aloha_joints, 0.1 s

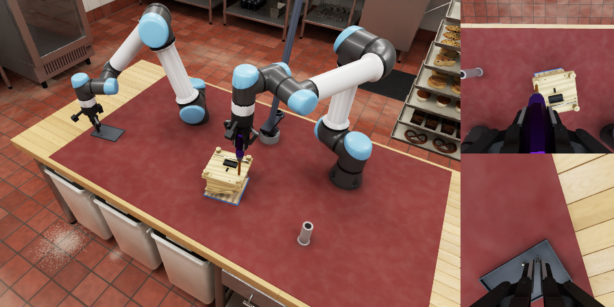R joints -57 18 119 136 90 -37, 443 -762 44, -1 1 -100, -35 -94 -1, 9. L joints 27 1 90 91 89 27, 439 68 338, -1 -2 -100, 0 -100 2, 30. Camera 1221 484 1143, -62 -36 -70, -52 86 2
[0.477, 0.017, 1.577, 1.591, 1.552, 0.476, 0.35, -0.999, 0.306, 2.075, 2.380, 1.569, -0.641, 0.11]

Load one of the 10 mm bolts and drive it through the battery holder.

[0.477, 0.020, 1.576, 1.593, 1.552, 0.476, 0.24, -0.999, 0.306, 2.075, 2.380, 1.569, -0.641, 0.11]
